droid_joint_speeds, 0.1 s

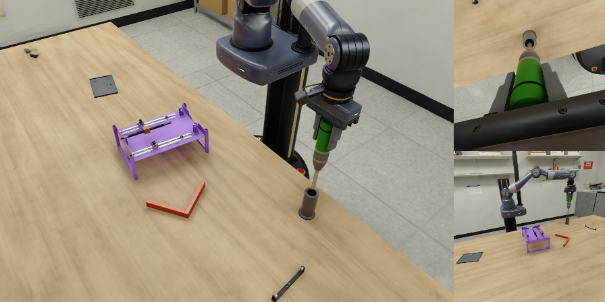R joints -65 67 26 0 86 66, 345 596 279, 0 0 -100, -3 -100 0, 36. Torso joints 590. Base. Camera 935 978 842, -46 -58 -67, -79 61 1

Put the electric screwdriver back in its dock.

[0.00, 0.04, -0.03, 0.00, -0.01, 0.00, 1.00, 0.000, 0.000, 0.000, 0.00]
